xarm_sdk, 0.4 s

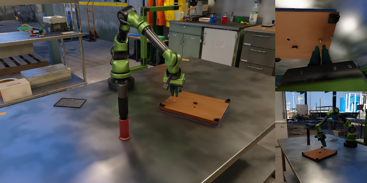R 405 52 72, -19 35 -92, -87 -49 -1, 11. Camera 1079 -730 534, -71 57 -40, 63 78 -2
arm.set_servo_cartesian([405.4, 52.1, 71.6, -179.6, 23.6, -60.2])
arm.set_gripper_position(99)

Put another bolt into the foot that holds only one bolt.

arm.set_servo_cartesian([405.5, 51.8, 68.7, -179.6, 23.6, -60.2])
